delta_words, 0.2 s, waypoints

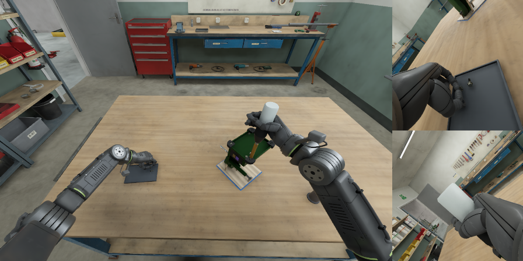R 158 287 351, -94 -2 34, 34 -3 94, 0, tips 15 42 99, 17 45 104, 4 35 100, -10 40 102, -24 56 92. L -232 672 433, 7 100 5, -85 8 -53, 0, tips 15 -33 89, 16 -45 90, 6 -37 54, -8 -36 48, -18 -34 44. Base. Camera 671, 0 69 72, 100 0 0

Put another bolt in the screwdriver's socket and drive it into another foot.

R down 2 near 1 tipaway 0t508525482i499472483m500500499r500499500l500499500 L down 2 near 1t501499501i500502499m500500500r500500500l500500500 B500500500
